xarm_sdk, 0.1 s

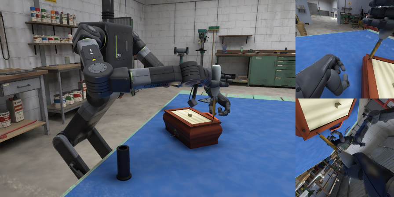R 620 -138 247, 90 42 -11, -43 88 -20, 0, tips 18 66 116, 20 79 126, 5 43 122, -12 60 120, -28 86 110. L 577 -42 75, -17 -64 -75, -97 26 0, 2, tips 17 -34 106, 18 -59 107, 6 -44 74, -10 -40 66, -22 -39 59. Base. Camera 630 -1067 401, -35 91 -24, 93 36 -1
right.set_servo_cartesian([620.5, -137.7, 246.6, -118.0, 76.9, -92.3])
right.set_gripper_position(0)
right.move_thumb(17.9, 65.6, 115.9)
right.move_index(20.5, 79.1, 125.6)
right.move_middle(4.6, 42.9, 121.8)
right.move_ring(-12.4, 59.5, 120.1)
right.move_little(-27.6, 85.5, 109.6)
left.set_servo_cartesian([577.3, -41.7, 75.4, -180.0, -41.6, -105.1])
left.set_gripper_position(18)
left.move_thumb(17.3, -34.4, 106.0)
left.move_index(18.3, -58.9, 107.4)
left.move_middle(6.5, -44.0, 73.7)
left.move_ring(-10.2, -40.1, 65.9)
left.move_little(-21.6, -39.4, 59.4)
base.move(0.0, 0.0, 0.0)

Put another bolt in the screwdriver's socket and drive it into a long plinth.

right.set_servo_cartesian([619.6, -137.7, 249.1, -119.3, 76.8, -93.6])
right.move_thumb(20.8, 87.7, 100.3)
right.move_index(20.4, 74.8, 125.7)
right.move_middle(5.5, 34.7, 117.5)
right.move_ring(-12.3, 59.8, 119.9)
right.move_little(-27.5, 85.6, 109.6)
left.set_servo_cartesian([577.2, -41.6, 75.5, -179.9, -41.6, -105.1])
left.move_thumb(17.4, -35.1, 106.0)
left.move_index(18.2, -58.6, 107.3)
left.move_middle(6.0, -44.2, 73.3)
left.move_ring(-10.3, -40.0, 65.9)
left.move_little(-21.3, -38.9, 59.1)
